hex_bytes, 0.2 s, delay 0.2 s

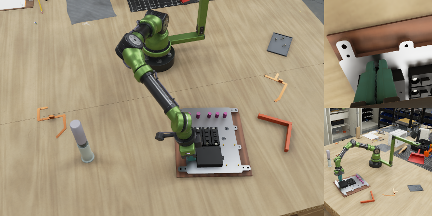R 109 993 542, 22 98 0, -2 0 100, 7. Camera 1033, 0 79 61, 100 0 0

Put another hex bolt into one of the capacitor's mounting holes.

7F4800804800800800C54
